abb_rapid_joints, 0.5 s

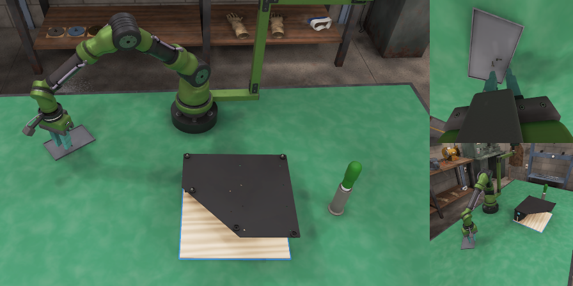R joints 53 40 -26 94 5 60 103, 144 -436 44, 0 1 -100, 44 90 1, 23. Camera 1041 -30 1005, -67 7 -74, 8 100 3
MoveAbsJ [53.2,39.8,-25.9,94.4,5.4,59.7,102.6], vmax, fine, tool0;
g_MoveTo 23.1;

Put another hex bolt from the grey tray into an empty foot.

MoveAbsJ [53.0,43.9,-29.5,91.7,9.9,60.0,105.2], vmax, fine, tool0;
